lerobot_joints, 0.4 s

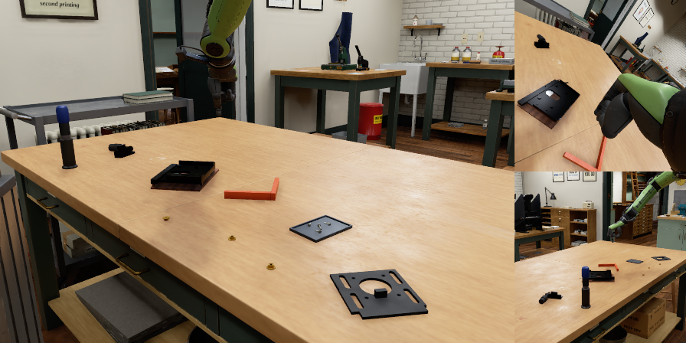R joints -44 76 104 -22 85, 370 -472 219, 13 -1 -99, 97 -22 13, 0, tips 21 44 80, 18 47 124, 6 44 74, -10 40 66. Torso joints 886. Base. Camera -723 -387 389, 94 -16 -29, -17 -99 -1
{"j1.pos": -44.3, "j2.pos": 75.9, "j3.pos": 104.0, "j4.pos": -22.1, "j5.pos": 85.4, "grip.pos": 0, "thumb_x.pos": 20.9, "thumb_y.pos": 43.9, "thumb_z.pos": 80.4, "index_x.pos": 17.7, "index_y.pos": 47.4, "index_z.pos": 124.5, "middle_x.pos": 5.9, "middle_y.pos": 44.0, "middle_z.pos": 74.1, "ring_x.pos": -9.9, "ring_y.pos": 40.5, "ring_z.pos": 66.3, "t1.pos": 886.2, "forward.pos": 0.0, "left.pos": 0.0, "turn_left.pos": 0.0}

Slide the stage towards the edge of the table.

{"j1.pos": -28.8, "j2.pos": 48.2, "j3.pos": 98.2, "j4.pos": -33.5, "j5.pos": 64.9, "grip.pos": 0, "thumb_x.pos": 21.0, "thumb_y.pos": 44.6, "thumb_z.pos": 79.9, "index_x.pos": 17.3, "index_y.pos": 47.9, "index_z.pos": 124.2, "middle_x.pos": 5.9, "middle_y.pos": 44.0, "middle_z.pos": 74.0, "ring_x.pos": -10.4, "ring_y.pos": 39.7, "ring_z.pos": 66.8, "t1.pos": 886.2, "forward.pos": 0.0, "left.pos": 0.0, "turn_left.pos": 0.0}
